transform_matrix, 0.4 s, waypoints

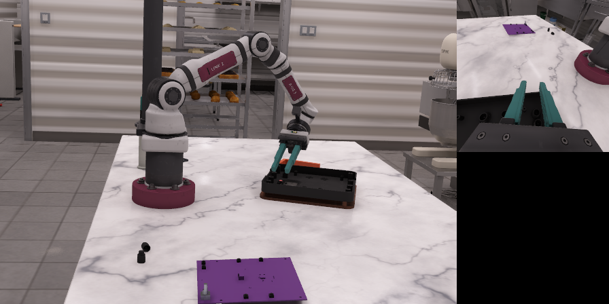R 322 16 94, -42 -74 -53, -87 50 -1, 27. Camera -8 -1574 498, 11 97 -22, 99 -10 5
matrix: -0.272 -0.866 -0.419 0.322 -0.453 0.499 -0.738 0.016 0.849 -0.012 -0.529 0.094; gripper: 0.027

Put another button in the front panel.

matrix: -0.449 -0.558 -0.698 0.295 -0.277 0.829 -0.486 -0.086 0.850 -0.025 -0.527 0.129
